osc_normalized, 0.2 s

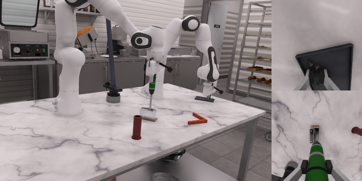R 406 -16 1005, 0 0 -100, 53 -85 0, 35. L 315 720 776, 0 0 -100, 24 -97 0, 9. Camera 1328 -910 1257, -74 62 -25, 63 77 6

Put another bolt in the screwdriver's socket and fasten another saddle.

[0.000, 0.000, -0.016, 0.000, 0.000, 0.000, 0.99, 0.000, 0.000, 0.000, 0.000, 0.000, 0.000, 0.76]
